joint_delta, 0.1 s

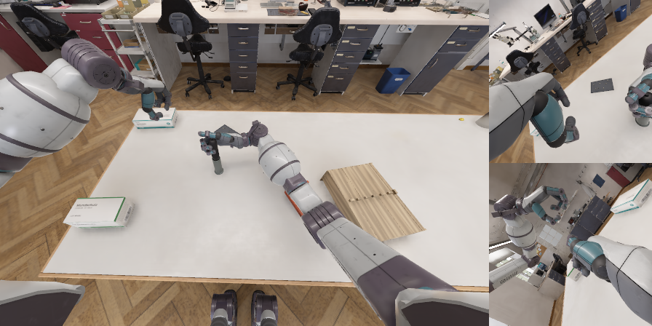R joints 50 8 -34 72 113 -86 5, 570 152 200, -89 46 0, 46 89 0, 0, tips 71 123 96, 32 75 113, 7 65 109. L joints 60 60 -33 115 58 -77 27, 687 326 315, 1 0 -100, -98 21 -1, 14, tips 24 -34 133, 26 -83 135, 9 -54 92. Torso joints 512. Base. Camera 166 2 714, 59 1 -81, 2 -100 0

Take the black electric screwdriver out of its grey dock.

R501498499499499500500500t501500500i500497497m500499497 L500500500500500500500499t500499500i500500500m500500499 B500500500
